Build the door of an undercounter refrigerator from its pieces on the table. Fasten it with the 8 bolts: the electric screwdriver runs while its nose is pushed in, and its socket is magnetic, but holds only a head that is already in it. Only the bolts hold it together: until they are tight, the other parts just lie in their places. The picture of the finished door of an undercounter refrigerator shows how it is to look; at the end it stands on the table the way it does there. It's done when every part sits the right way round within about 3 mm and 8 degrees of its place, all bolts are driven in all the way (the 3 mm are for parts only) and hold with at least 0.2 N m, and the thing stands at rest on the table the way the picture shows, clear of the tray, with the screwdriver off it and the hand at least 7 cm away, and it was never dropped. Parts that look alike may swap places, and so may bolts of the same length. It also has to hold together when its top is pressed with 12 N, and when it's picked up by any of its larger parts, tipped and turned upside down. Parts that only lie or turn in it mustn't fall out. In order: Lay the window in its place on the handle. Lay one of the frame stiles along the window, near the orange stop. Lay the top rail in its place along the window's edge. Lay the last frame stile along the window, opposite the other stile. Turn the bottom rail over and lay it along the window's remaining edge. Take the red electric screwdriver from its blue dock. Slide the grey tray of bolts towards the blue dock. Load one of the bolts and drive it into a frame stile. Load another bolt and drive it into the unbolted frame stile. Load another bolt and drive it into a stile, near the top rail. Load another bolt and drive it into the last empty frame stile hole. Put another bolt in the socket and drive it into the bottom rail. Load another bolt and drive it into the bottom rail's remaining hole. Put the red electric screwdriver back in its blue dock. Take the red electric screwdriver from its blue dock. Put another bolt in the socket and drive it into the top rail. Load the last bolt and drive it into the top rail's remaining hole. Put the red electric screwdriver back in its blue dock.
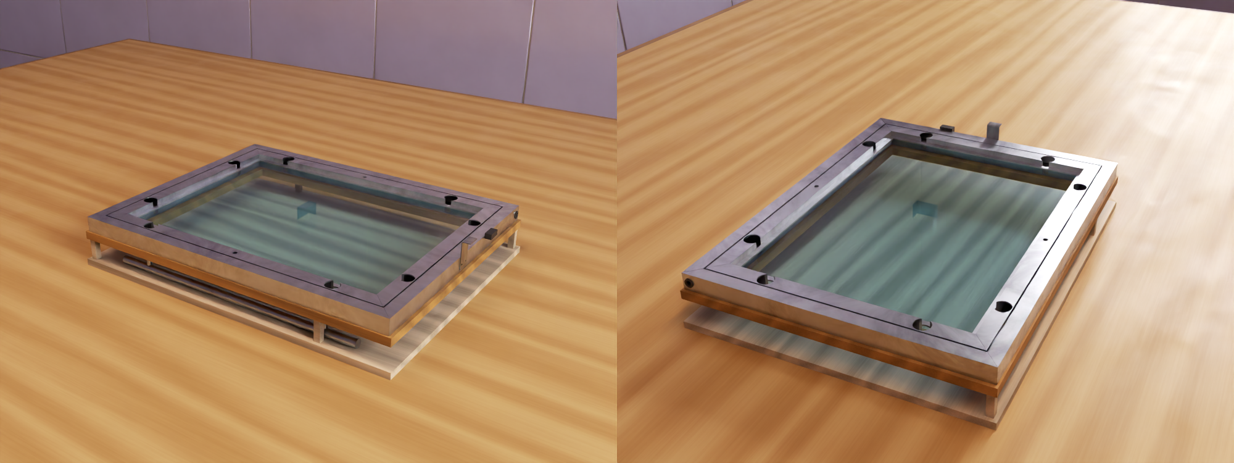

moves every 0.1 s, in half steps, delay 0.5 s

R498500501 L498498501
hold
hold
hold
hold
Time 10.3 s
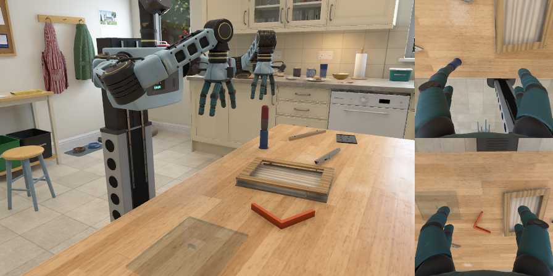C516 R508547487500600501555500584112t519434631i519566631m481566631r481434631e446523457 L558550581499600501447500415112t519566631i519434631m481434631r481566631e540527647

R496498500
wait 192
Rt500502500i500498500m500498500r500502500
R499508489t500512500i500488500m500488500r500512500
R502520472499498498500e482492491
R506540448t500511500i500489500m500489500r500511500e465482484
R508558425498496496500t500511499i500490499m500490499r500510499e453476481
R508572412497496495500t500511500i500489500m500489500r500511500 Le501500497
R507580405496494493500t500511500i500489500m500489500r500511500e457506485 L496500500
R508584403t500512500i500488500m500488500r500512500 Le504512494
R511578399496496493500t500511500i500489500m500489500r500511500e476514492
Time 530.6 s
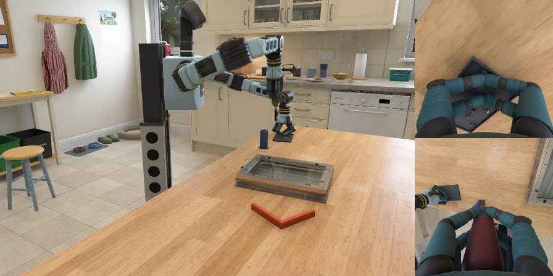C516 R573553592512597520459524412007t519488629i519511629m481510628r481488629e522508518 L602623669500600498595500531000t519506608i519496608m481494608r481506608e540552713

Ri503481490m503484491r503520489 L498486501t500498498
Ri503481490m503484491r503520489
Ri503481490m503484491r503520489 L498496501
Ri503481490m503484492r503520490
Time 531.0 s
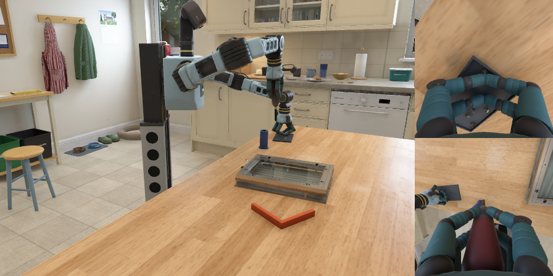C516 R573553593512597520459524412007t519488629i519511629m481510628r481488629e522508518 L602622669500600498595500531000t519506608i519496608m481494609r481506608e540551713

Ri503481490m503484492r503520490
Ri503481490m503484492r503520490
Ri503481490m503484492r503520490
Ri503481490m503484491r503520489
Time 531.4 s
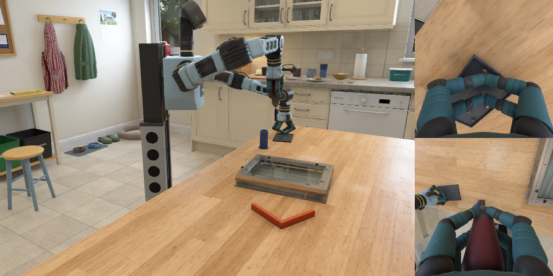C516 R573553593512597520459524412007t519488629i519511629m481510628r481488629e522508518 L602620669500600498595500531000t519506608i519496609m481494609r481506609e540550714

Ri503481490m503484491r503520489
Ri503481490m503484492r503520490
Ri503481490m503484492r503520490
Rt499511495i503481490m503484492r503520490
Ri503481490m503484492r503520490
Ri503481490m503484492r503520490
Ri503481490m503484492r503520490
Ri503481490m503484492r503520490
Ri503481490m503484492r503520490
Ri503481490m503484492r503520490
Ri503481490m503484492r503520490
Ri503481490m503484492r503520490
Ri503481490m503484492r503520490 L495498494500504500500t500496497i500506495m500507495r500493495
Ri503481490m503484492r503520490 L489498483500508500500t500495496i500508493m500509493r500491493
Ri503481490m503484492r503520490 L482498469500516500500
Ri503481490m503484492r503520490 L477498453500524500500
Ri503481490m503484492r503520490 L472500443500532500500
Ri503481490m503484492r503520490 L469500437500534500500
Ri503481490m503484492r503520490 L468500435500534500500
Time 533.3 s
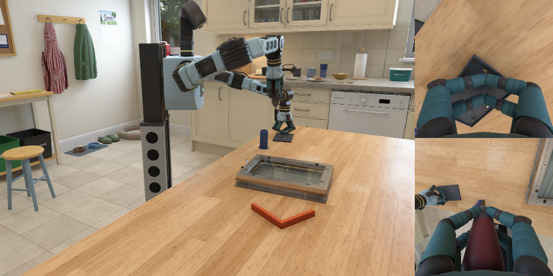C516 R573553593512597520459524412007t519488629i519512629m481510628r481488629e522508518 L602620669500600498595500530000t519506608i519496609m481494609r481506608e540550714

Ri503481490m503484492r503520490 L470498434500534500500
Ri503481490m503484492r503520490 L471498436500534500500
Ri503481490m503484492r503520490 L470500434500536500500
Ri503481490m503484492r503520490 L470500434500536500500
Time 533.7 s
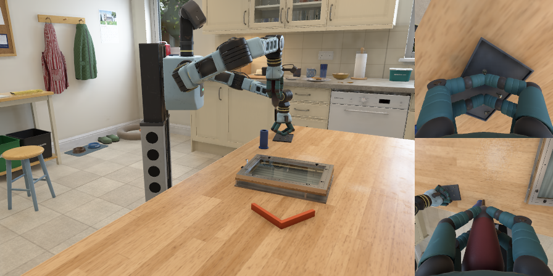C516 R573553593512597520459524412007t519488629i519512629m481510628r481488629e522508518 L598620661500600498599500516000t519506608i519496608m481495608r481505608e541551712

Ri503481490m503484492r503520490 L468500435500534500500e515498462
Ri503481490m503484492r503520490 L470498439500532500500
Ri503481490m503484492r503520490 L474498446500528500500
Ri503481490m503484492r503520490 L480504459500522500500
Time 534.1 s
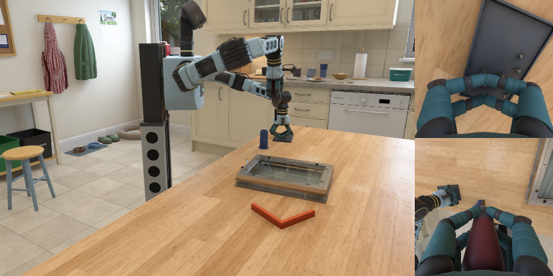C516 R573553592512597520459524412007t519488629i519512629m481510628r481488629e522508518 L593620650500600499600500496000t519506608i519496608m481495608r481505608e543552707

Ri503481490m503484492r503520490 L487512478500514500500
Ri503481490m503484492r503520490 L493516490
Ri503481490m503484492r503520490
Ri503481490m503484492r503520490
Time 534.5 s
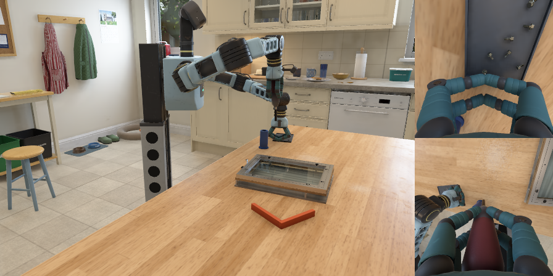C516 R573553592512597520459524412007t519488629i519512629m481510628r481488629e522508518 L588620639499600500597501476000t519506608i519496608m481495608r481505608e545552701

Ri503481490m503484492r503520490
Ri503481490m503484492r503520490
Ri503481490m503484492r503520490
Ri503481490m503484492r503520490
